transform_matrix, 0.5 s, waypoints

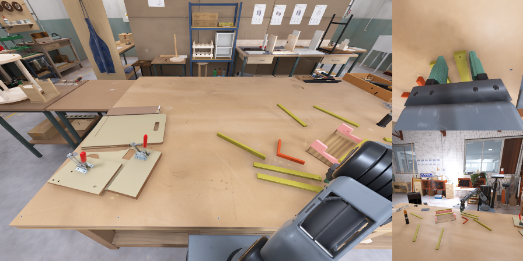R 340 -420 799, 0 -6 -100, -96 29 -2, 46. Base. Camera 25 167 1383, 76 1 -65, 1 -100 0
matrix: -0.290 -0.957 0.000 0.340 -0.955 0.290 -0.062 -0.420 0.059 -0.018 -0.998 0.799; gripper: 0.046
base: 0.000 0.000 0.000

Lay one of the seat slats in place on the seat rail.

matrix: -0.672 -0.732 0.112 0.423 -0.736 0.677 0.017 -0.243 -0.088 -0.071 -0.994 0.837
